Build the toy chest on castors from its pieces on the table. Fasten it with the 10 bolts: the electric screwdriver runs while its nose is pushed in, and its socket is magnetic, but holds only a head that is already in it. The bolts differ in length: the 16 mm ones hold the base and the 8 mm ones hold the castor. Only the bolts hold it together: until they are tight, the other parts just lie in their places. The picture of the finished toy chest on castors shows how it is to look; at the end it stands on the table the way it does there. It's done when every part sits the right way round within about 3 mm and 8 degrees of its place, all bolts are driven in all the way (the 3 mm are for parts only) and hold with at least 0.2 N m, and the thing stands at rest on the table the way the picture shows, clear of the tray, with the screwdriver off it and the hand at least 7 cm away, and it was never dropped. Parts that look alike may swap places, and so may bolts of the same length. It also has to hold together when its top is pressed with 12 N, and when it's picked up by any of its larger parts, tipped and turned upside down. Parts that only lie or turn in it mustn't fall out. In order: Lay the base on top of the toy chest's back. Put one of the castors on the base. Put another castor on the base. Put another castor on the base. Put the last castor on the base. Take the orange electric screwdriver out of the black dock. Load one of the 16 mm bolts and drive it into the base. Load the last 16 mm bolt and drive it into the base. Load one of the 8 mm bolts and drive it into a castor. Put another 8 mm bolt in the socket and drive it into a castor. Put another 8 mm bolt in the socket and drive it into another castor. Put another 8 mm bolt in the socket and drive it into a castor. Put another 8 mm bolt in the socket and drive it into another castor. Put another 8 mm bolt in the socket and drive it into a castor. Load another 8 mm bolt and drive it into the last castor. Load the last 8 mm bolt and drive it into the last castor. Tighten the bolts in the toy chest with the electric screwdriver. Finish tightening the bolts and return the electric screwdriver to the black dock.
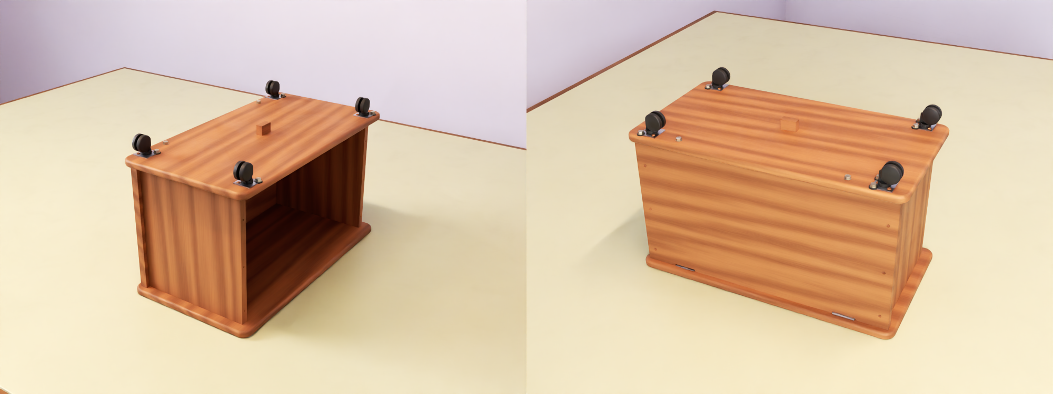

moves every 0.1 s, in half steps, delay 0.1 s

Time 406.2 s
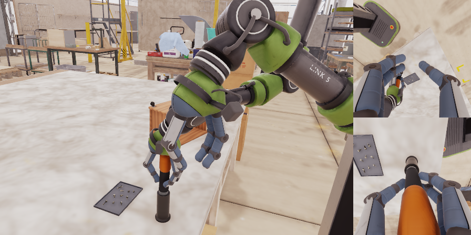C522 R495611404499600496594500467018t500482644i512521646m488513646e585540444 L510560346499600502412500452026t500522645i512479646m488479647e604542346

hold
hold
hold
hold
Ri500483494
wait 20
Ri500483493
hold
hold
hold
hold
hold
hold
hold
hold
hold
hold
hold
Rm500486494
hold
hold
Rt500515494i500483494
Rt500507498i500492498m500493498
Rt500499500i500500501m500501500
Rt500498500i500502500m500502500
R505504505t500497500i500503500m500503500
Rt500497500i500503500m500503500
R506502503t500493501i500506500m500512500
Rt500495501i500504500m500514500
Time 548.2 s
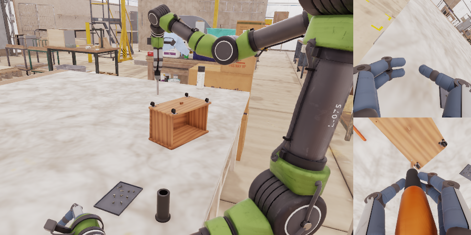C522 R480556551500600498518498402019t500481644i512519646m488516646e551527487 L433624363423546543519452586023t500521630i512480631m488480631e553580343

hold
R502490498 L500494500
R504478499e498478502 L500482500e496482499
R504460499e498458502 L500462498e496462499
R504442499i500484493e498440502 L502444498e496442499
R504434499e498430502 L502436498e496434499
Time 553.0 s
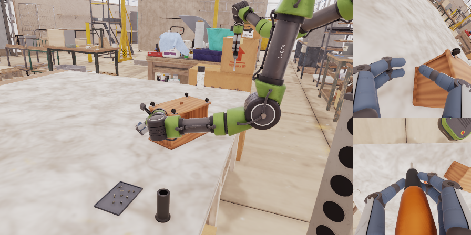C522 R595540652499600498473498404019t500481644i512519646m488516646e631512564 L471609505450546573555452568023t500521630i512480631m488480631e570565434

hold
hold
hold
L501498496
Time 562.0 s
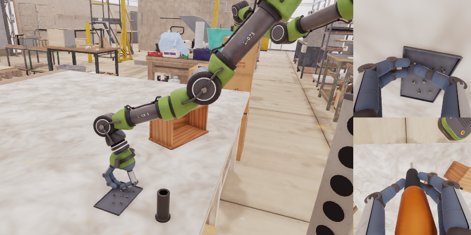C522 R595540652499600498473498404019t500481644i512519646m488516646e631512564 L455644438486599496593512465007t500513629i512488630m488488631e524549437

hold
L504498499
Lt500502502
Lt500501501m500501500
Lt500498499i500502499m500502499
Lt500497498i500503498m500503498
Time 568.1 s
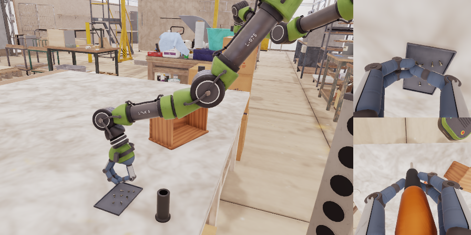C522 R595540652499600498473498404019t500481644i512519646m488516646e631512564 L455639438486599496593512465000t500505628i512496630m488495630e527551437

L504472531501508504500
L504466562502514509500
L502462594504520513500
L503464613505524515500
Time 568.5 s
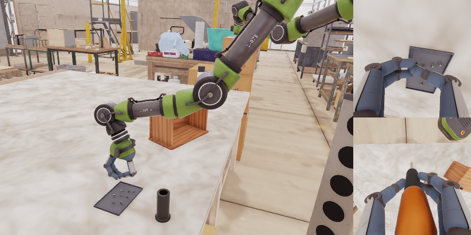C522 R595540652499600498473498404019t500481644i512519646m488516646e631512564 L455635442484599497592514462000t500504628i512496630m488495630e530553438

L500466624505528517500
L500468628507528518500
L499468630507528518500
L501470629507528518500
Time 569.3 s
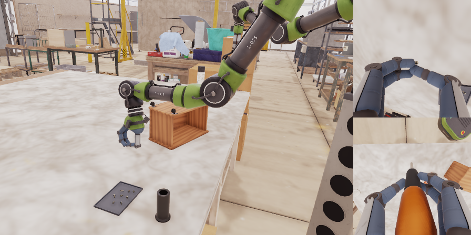C522 R595540652499600498473498404019t500481644i512519646m488516646e631512564 L455625484467594510572532438000t500504628i512496630m488495630e538555451

L501490527503506505500
L500494510502504502500
hold
hold
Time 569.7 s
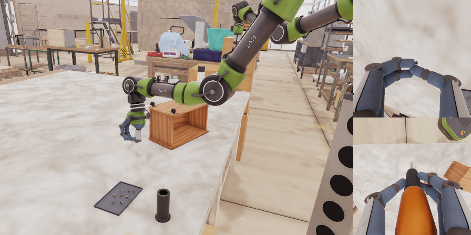C522 R595540652499600498473498404019t500481644i512519646m488516646e631512564 L455623491464592514567536435000t500504628i512496630m488495630e538555453

hold
L502498498
hold
B500500506
B500500516
B500500530
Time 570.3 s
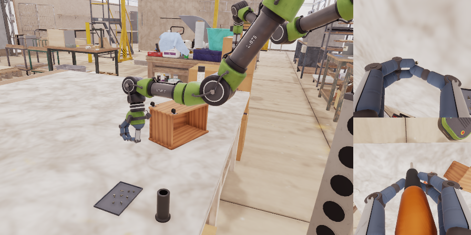C522 R593540652499600498474498403019t500481644i512519646m488516646e630512564 L454623489464592514567536435000t500504628i512496630m488495630e538555453

B500500542
B500500553
B500500562
B500500570
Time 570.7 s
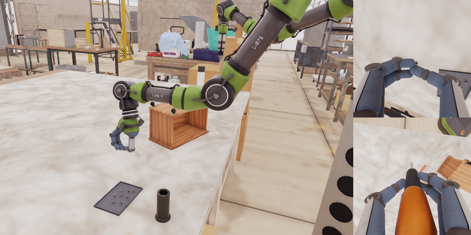C522 R566540645499600498487498401019t500481644i512519646m488516646e617512563 L450623465463592509575536445000t500504628i512496630m488495630e538555442

B500500575
B500500578
B500500579
B500500578
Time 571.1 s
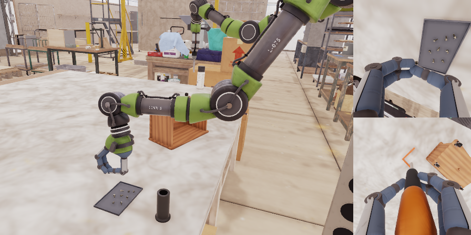C522 R524540625500600498509498400019t500481644i512519646m488516646e592512556 L449623424462592501586536462000t500504628i512496630m488495630e541555421

B500501574
B500501568
B500500560
B500500550
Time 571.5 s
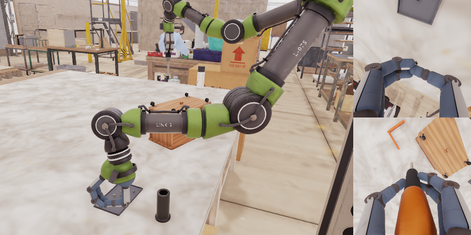C522 R488540597500600498529498404019t500481644i512519646m488516646e568512544 L457623385462592493591536481000t500504628i512496630m488495630e547555401

B500500538
B500500526
B500500513
hold
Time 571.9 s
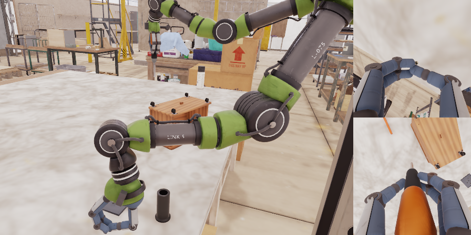C522 R473540581501600498539498408019t500481644i512519646m488516646e557512535 L464623367463592489593536491000t500504628i512496630m488495630e553555391

hold
hold
hold
hold
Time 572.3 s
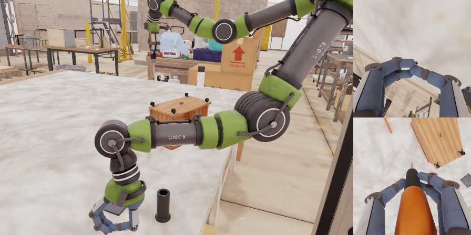C522 R473540581500600498539498408019t500481644i512519646m488516646e556512535 L464623367463592489593536491000t500504628i512496630m488495630e554555390

hold
hold
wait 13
R503498496 L502498502502500500500
R502500488498500502500 L501496515506496499500
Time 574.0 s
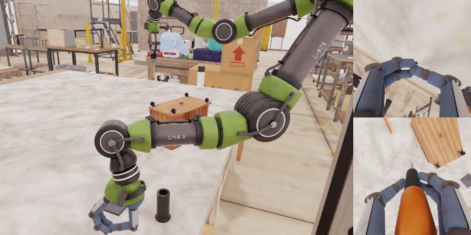C522 R473540581500600498539498408019t500481644i512519646m488516646e556512535 L464623367463592489593536491000t500504628i512496630m488495630e553555390

R500506469496498501500 L500494531514490501500
R499514443491496504500 L499492557525482499500
R496522416489494506500 L498490581537476499500
R496530395484494507500 L499488602547470499500
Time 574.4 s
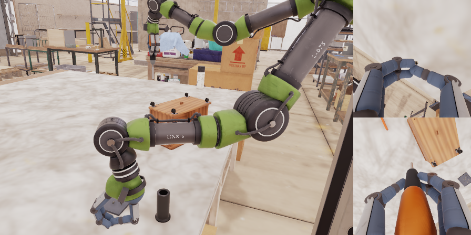C522 R472542575499600495540495409019t500481644i512519646m488516646e556514533 L464622373464593495593536500000t500504628i512496630m488495630e553554390

R496534385482494509500 L500486616553466498500
R495536377482492509500 L500486626557464499500
R496536375482492509500 L499488632558464497500
R494538373482492509500 L497490632559464499500
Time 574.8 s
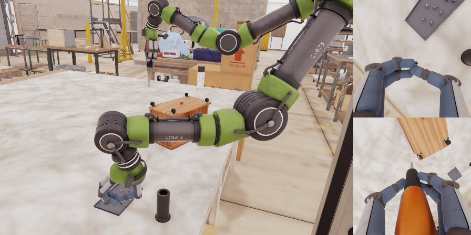C522 R471549555494599485544489411019t500481644i512519646m488516646e559522526 L464620393464592516591530529000t500504628i512496630m488495630e553554391

R493538370480492510500 L495490629559464499500
R494536373480492510500 L494488627559464499500
R494534375480492510500 L492486627559464499500
R494534375482492509500 L489486628559462499500
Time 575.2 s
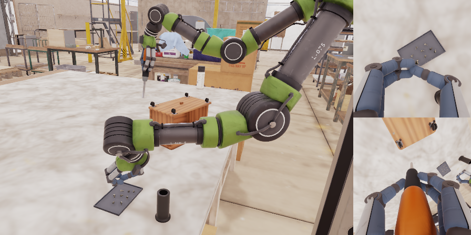C522 R469556533490596474549482415019t500481644i512519646m488515646e562530517 L462619416460584537582515555000t500504628i512496630m488495630e555556394

R493536376482492509500 L491490631559462499500
R493538376482494509500 L495492629560462497500
R493538376480494508500 L499490630559462499500
R491538376480492508500 L499488630559462499500
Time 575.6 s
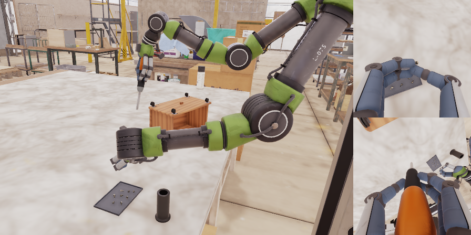C522 R466562511486592464554476419019t500481644i512519646m488515646e565535510 L460617438451569554568491573000t500504628i512496630m488495630e559558397

R492536386482492509500 L497486632557462499500
R494538413486494508500 L495488631557464499500
R497534442 L496488626553466500500
R500526469 L501482600541472500500
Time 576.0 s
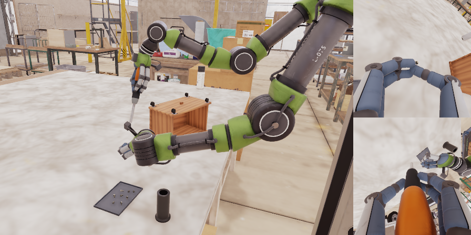C522 R464569493484588455558471424019t500481644i512519646m488515646e567537504 L459614461440550562551464578000t500504628i512497629m488495630e564559402

R501516486 L505474570526480501500
L506474540514490501500
L506478520
L505488507
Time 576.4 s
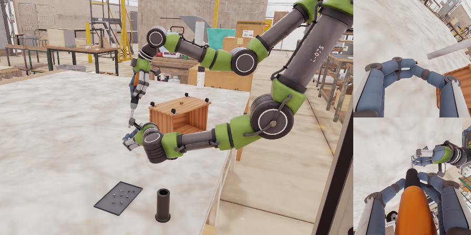C522 R464573490483587454559471424019t500481644i512519646m488515646e568538502 L459611473433541562542452577000t500504628i512497629m488495630e566560406

hold
hold
hold
hold
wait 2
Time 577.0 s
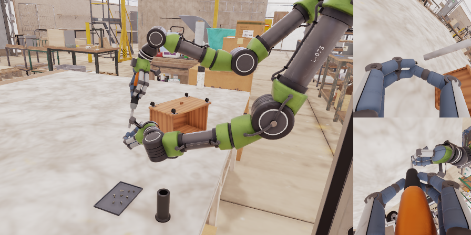C522 R464573490483587454559471424019t500481644i512519646m488515646e568538502 L460610473433541562542452577000t500504628i512497629m488495630e566560406

hold
hold
hold
hold
hold
hold
hold
hold
hold
hold
hold
hold
hold
hold
hold
hold
Rm500485494
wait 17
R504496501500502500500
R502500500497514493500
R502502498495528483500
R502506498494540476500
R503506496495544475500
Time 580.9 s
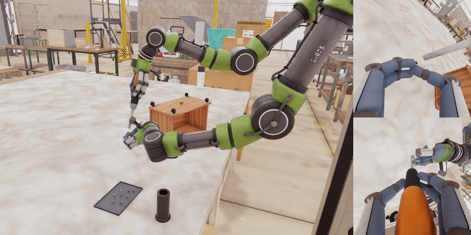C522 R464573490483587454552468421019t500481644i512519646m488515646e567537502 L460610473433541562542452577000t500504628i512497629m488495630e566560406

R500506498496534481500
R501504496 L504496501
R501504496i500484493
R503504496 L504496501
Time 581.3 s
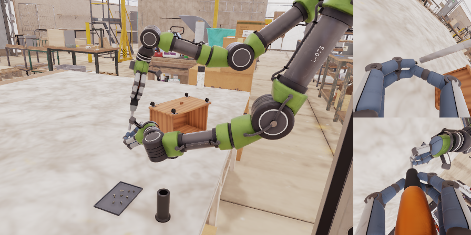C522 R463575489484587454531460413019t500481644i512519646m488515646e563533501 L460610473433541562542452577000t500504628i512497629m488495630e566560406

R504504499
R504502499500498500500
R504500501501490504500
R502498502502484509500
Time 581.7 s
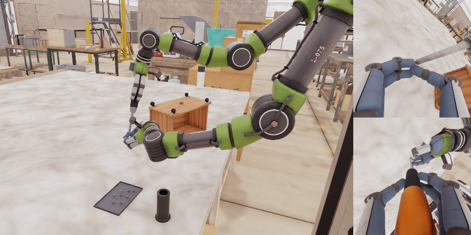C522 R463576488484588454530460413019t500481644i512519646m488515646e563533500 L460610473433541562542452577000t500504628i512497629m488495630e567560406

R502498502500500500500
R504496501498522489500
R504496499499514494500
R507496497503488507500
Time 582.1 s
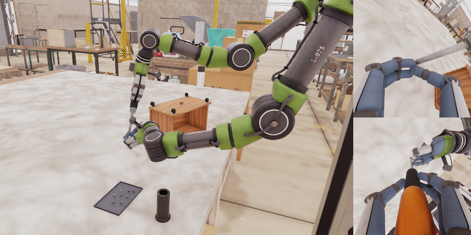C522 R463576488484588454531460414019t500481644i512519645m488515646e563533500 L460610473433541562542452577000t500504628i512497630m488495630e567560406

R508496500501492504500
R508496502497514493500
R505498505499508496500
R499498504503484507500 Lt500499500
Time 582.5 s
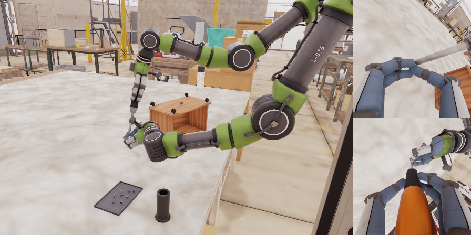C522 R464576488484588455530460413019t500481644i512518645m488515646e564534500 L460610473433541562542452577000t500504628i512497630m488495630e567560406

R500498502501486506500
R502498498499506496500
R504498499499510494500 Lm500503499
R504498499500500500500
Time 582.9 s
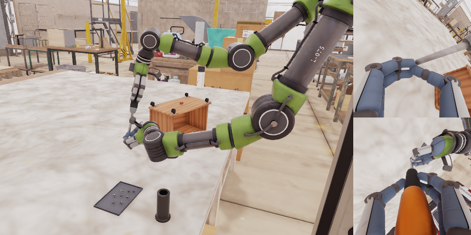C522 R463576488484587454532461414019t500481644i512518645m488515646e564533501 L460610473433541562542452577000t500504628i512497630m488495630e567560406

R502498498501490504500 Li500501499
hold
R504496501
Lm500502499
